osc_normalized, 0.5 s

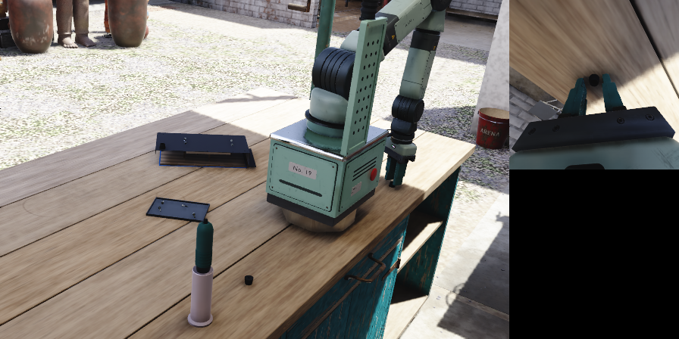R -79 -324 786, 0 0 -100, 86 -50 0, 29. Camera -594 1245 1478, 50 -77 -40, -82 -57 8

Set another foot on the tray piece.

[0.004, 0.004, -0.066, 0.000, 0.000, 0.000, 0.37]
